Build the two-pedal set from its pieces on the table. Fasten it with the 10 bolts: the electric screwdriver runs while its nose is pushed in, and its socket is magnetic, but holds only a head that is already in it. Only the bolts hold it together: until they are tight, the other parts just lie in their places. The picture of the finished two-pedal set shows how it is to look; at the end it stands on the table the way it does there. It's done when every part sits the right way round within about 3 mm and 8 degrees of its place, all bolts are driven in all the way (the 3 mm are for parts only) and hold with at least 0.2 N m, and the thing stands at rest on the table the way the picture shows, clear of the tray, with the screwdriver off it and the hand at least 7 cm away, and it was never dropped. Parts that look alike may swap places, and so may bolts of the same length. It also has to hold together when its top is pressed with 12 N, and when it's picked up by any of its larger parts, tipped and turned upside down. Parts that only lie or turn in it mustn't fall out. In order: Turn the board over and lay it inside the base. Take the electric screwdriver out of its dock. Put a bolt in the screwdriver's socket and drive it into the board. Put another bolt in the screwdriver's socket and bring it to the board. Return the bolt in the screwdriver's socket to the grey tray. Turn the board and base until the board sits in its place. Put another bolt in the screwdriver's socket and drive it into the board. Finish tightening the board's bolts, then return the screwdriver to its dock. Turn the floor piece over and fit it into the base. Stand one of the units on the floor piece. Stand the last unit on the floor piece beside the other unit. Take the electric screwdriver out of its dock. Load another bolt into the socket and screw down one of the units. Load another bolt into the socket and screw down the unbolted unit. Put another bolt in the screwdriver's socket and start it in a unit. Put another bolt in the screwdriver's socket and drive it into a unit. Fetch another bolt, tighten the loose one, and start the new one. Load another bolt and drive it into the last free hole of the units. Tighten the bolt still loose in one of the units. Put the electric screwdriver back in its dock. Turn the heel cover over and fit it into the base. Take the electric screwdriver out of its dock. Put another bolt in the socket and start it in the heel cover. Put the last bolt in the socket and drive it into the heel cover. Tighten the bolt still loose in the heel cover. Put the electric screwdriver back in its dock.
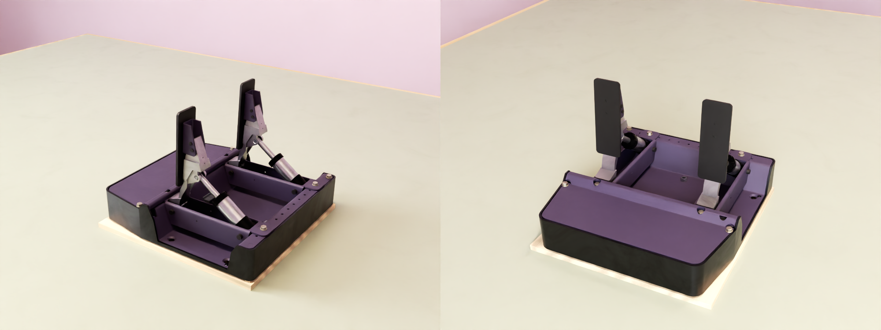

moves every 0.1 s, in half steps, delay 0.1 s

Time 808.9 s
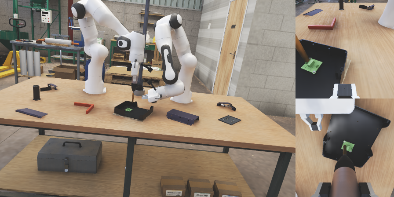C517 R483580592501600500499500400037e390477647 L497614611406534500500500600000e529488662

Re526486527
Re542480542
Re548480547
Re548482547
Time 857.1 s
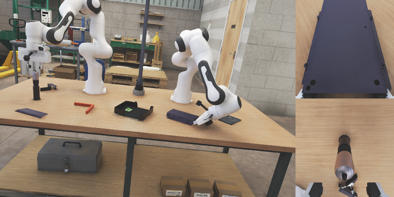C517 R319580604499600499400500501060e382470687 L585631572434564539551500586074e566509612

L496480501492500488500
L492466503489500481500
L489450504484502474500e460434561
L485440505480502467500
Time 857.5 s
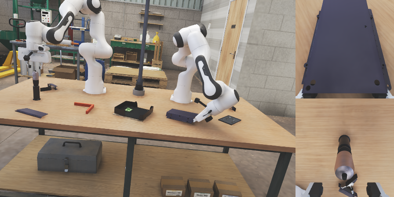C517 R319580604500600499400500501060e382470687 L585626572441573535550499586074e563503617

L480434509477502464500
L477434512477500464500
L473438514479500463500
L471444514479502463500
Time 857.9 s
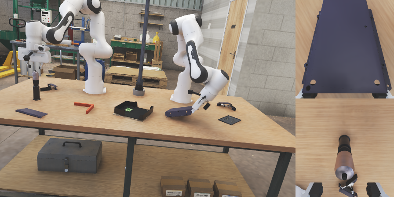C517 R319580604500600499400500501060e382470687 L581613574463590522550499586074e557486636

L470450517478502467500e537444599
L471456519481502471500e575450588
L474466517486500477500e620462564
L477480512488502485500e639480541
